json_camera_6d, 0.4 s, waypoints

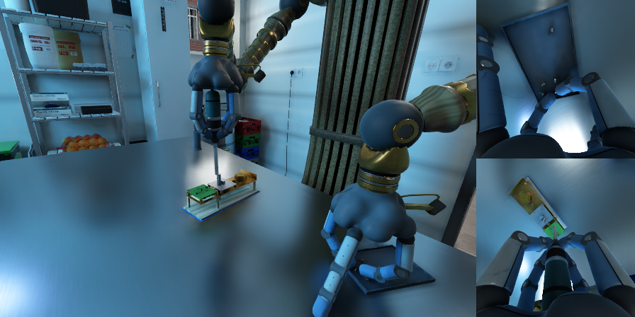R -61 -67 567, -5 95 32, -61 22 -76, 21, tips 0 -20 175, 20 0 173, -1 20 175, -21 -1 175. L 233 218 432, -1 95 32, 67 24 -70, 8, tips 0 14 163, 144 0 160, 0 -14 163, -146 0 157. Base. Camera 345, 1 -95 -32
{"right": {"position": [-0.061, -0.067, 0.567], "rotation": [0.793, 0.230, -0.565, -0.608, 0.224, -0.762], "gripper": 0.021, "thumb": [0.000, -0.020, 0.175], "index": [0.020, 0.000, 0.173], "middle": [-0.001, 0.020, 0.175], "ring": [-0.021, -0.001, 0.175]}, "left": {"position": [0.233, 0.218, 0.432], "rotation": [0.744, -0.203, 0.636, 0.668, 0.242, -0.704], "gripper": 0.008, "thumb": [0.000, 0.014, 0.163], "index": [0.144, 0.000, 0.160], "middle": [0.000, -0.014, 0.163], "ring": [-0.146, 0.000, 0.157]}, "base": [0.000, 0.000, 0.000]}

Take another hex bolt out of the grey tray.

{"right": {"position": [-0.061, -0.068, 0.567], "rotation": [0.793, 0.230, -0.565, -0.608, 0.224, -0.762], "gripper": 0.006, "thumb": [0.002, -0.001, 0.162], "index": [-0.011, -0.002, 0.150], "middle": [0.000, -0.013, 0.150], "ring": [0.005, 0.002, 0.158]}, "left": {"position": [0.233, 0.218, 0.432], "rotation": [0.745, -0.203, 0.636, 0.667, 0.242, -0.704], "gripper": 0.000, "thumb": [0.000, 0.010, 0.162], "index": [0.146, 0.000, 0.158], "middle": [0.000, -0.009, 0.162], "ring": [-0.145, 0.000, 0.158]}, "base": [0.000, 0.000, 0.000]}
